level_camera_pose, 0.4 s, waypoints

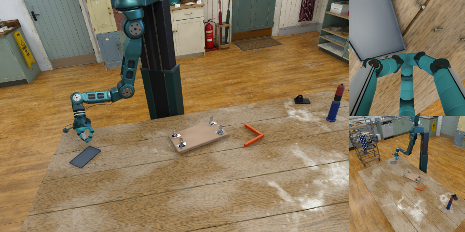R -592 820 1035, -7 100 0, -24 -1 97, 0, tips 0 -5 152, 5 3 152, -4 3 152. Base. Camera 870, -6 56 82, 99 11 0
R352705509493600500476499597000t500500500i500500500m500500500 B500500500

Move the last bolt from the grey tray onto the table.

R344709516498600501430498571004t500512493i485491490m515492490
